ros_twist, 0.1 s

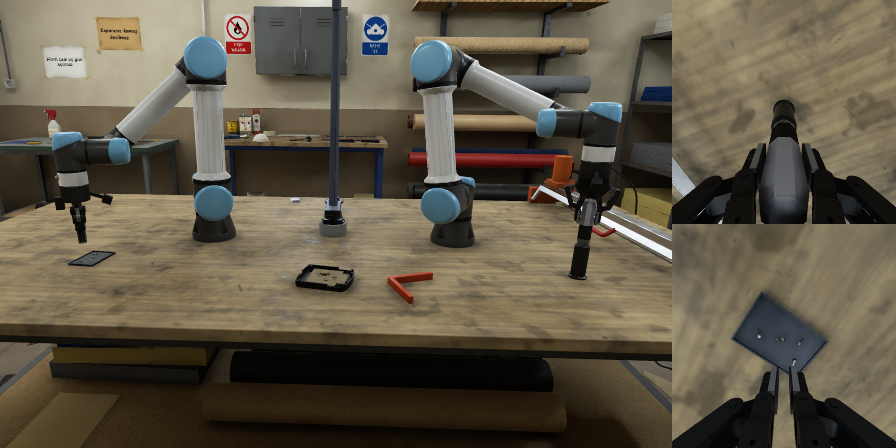R 325 -736 845, 1 1 -100, 86 50 1, 11. L 363 711 942, 0 0 -100, -38 -93 0, 36. Camera 1589 66 1260, -96 -3 -28, -4 100 1

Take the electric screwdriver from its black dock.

right_twist: {linear: {x: 0.000, y: 0.000, z: 0.000}, angular: {x: 0.00, y: 0.00, z: 0.00}}
right_gripper: {position: 0.011}
left_twist: {linear: {x: 0.000, y: 0.000, z: 0.000}, angular: {x: 0.00, y: 0.00, z: 0.00}}
left_gripper: {position: 0.036}
